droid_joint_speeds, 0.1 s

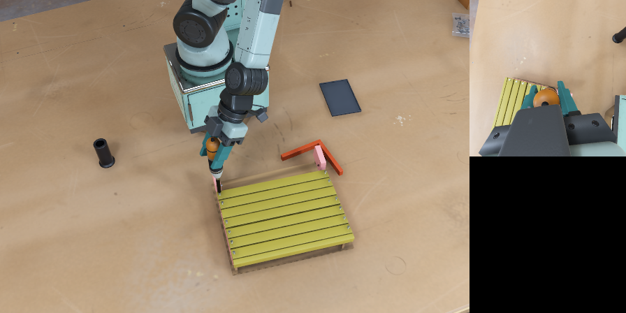R joints -52 31 -57 139 -13 15 88, 338 -121 233, 14 -48 -87, -96 -27 0, 39. Camera 1105 -281 1219, -60 17 -78, 33 94 -5

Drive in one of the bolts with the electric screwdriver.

[0.06, 0.05, 0.06, 0.01, 0.03, -0.07, 0.00, 0.69]
